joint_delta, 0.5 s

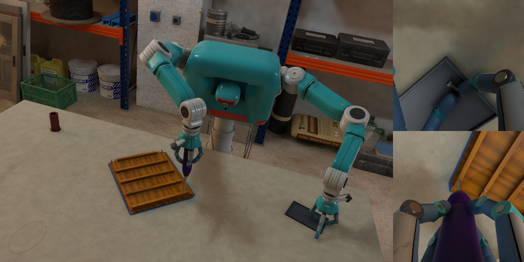R joints 110 29 -108 68 -57 69 30, 541 -80 184, 0 2 -100, -94 -34 0, 29, tips 0 -21 123, 21 0 123, 0 22 122, -21 0 122. L joints 60 67 -77 77 -97 67 96, 503 466 3, 3 9 -100, 32 94 9, 7, tips 0 10 110, 96 0 109, 0 -11 111, -96 0 109. Torso joints 410. Base. Camera 1486 69 915, -84 -12 -53, -21 97 12

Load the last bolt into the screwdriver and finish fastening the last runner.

R495496499498497495501485t501524486i465500476m506468479r531500481 L498498499497501498496493t500493501i500500500m500508500r500500500 B500500500
